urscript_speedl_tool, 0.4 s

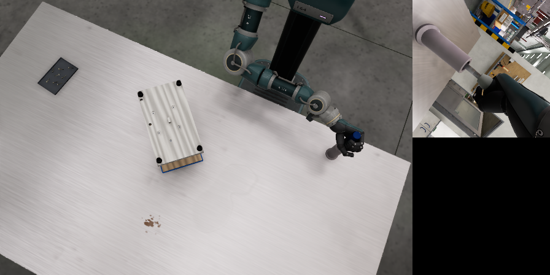R 500 1136 290, 6 12 -99, 98 16 8, 0, tips 35 63 103, 20 37 68, 6 37 69, -9 33 66, -21 32 64. Base. Camera 1310, 1 95 31, 100 -1 0

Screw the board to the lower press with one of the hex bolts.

speedl(in_tool([-0.123, -0.020, -0.014, 0.00, -0.03, 0.02]), a=5)
rq_move(255)
set_thumb([0.000, 0.000, 0.000])
set_index([0.000, 0.000, 0.000])
set_middle([0.000, 0.000, 0.000])
set_ring([0.000, 0.000, 0.000])
set_little([0.001, -0.001, -0.002])
set_base([0.000, 0.000, 0.000])
